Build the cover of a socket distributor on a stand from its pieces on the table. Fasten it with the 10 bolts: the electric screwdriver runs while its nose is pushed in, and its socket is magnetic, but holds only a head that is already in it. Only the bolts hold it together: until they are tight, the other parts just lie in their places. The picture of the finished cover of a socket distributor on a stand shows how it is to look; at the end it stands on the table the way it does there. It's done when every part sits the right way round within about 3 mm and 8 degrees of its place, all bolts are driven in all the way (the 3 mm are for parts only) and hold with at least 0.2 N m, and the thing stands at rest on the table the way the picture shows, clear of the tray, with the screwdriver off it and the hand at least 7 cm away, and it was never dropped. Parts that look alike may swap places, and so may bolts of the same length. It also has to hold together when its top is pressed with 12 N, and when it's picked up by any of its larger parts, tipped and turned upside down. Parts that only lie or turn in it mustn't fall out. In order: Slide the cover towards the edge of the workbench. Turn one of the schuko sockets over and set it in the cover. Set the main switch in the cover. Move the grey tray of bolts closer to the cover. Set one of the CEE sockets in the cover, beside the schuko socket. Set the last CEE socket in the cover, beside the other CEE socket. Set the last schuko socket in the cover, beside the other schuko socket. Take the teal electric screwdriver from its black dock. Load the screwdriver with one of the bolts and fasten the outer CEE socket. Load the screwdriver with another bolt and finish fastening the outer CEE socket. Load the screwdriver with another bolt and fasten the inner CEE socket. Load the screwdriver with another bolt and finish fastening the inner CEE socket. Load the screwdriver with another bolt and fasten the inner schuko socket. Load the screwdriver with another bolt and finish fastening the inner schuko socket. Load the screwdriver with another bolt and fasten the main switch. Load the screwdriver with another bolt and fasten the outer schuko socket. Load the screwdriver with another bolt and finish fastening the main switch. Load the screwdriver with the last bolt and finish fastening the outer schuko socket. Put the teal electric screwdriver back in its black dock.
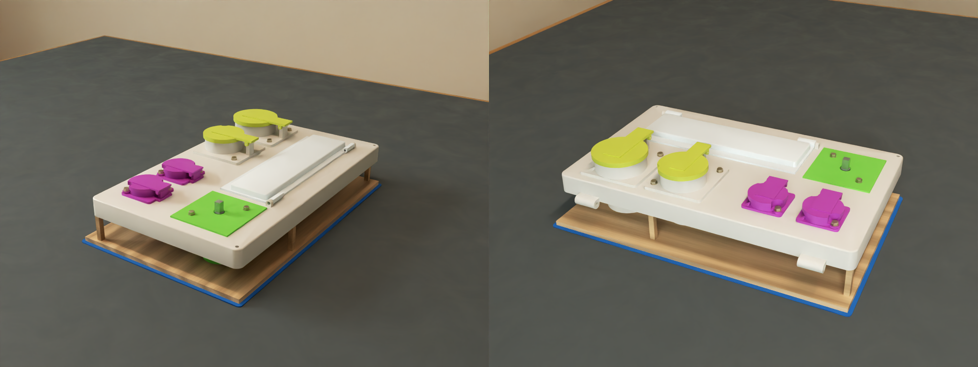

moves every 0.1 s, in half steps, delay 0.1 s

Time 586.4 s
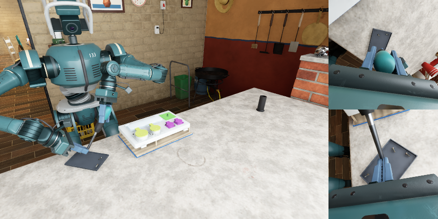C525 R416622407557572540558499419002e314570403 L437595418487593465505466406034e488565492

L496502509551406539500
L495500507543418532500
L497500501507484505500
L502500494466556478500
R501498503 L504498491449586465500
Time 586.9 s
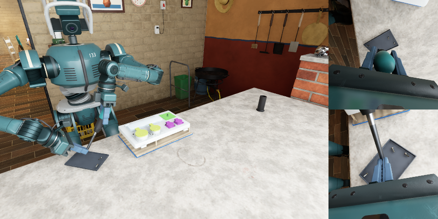C525 R416622406557572540558499419001e313570403 L436595420484596476537483408034e486565489

L502498488448592463500
L501496487448592463500
L497496490448592463500
L495494490448592463500
L495496492451586466500
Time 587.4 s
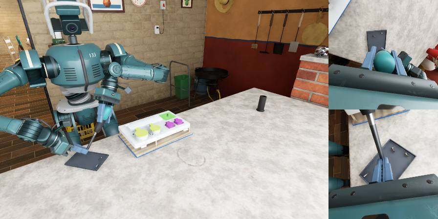C525 R416622406557572540558499419002e313570403 L436594416480581445446444438034e494567501

R501496503 L495498496470554478500
L496500499488518491500
R501496503
L501502498
hold
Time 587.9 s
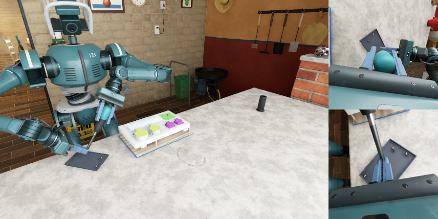C525 R416622407557572540558500419002e313570403 L436593415473575439428443462034e496568505

hold
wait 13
R500500500 L499502497502494501500
R494506498 L501502498505490504500
R489512496 L501502498510482508500
R484514492497498501500 L503500499515472510500
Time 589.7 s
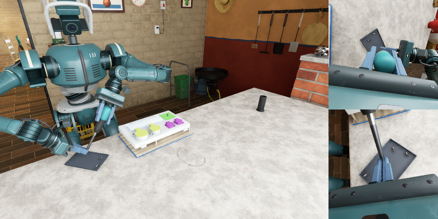C525 R415623406557571541558499419002e313571403 L435594415474576441433442454034e495569503

R484512492 L504498500517468511500
R493506495 L502498501516468513500
L502500501515472512500
L502500501512478509500
L502498501507486505500
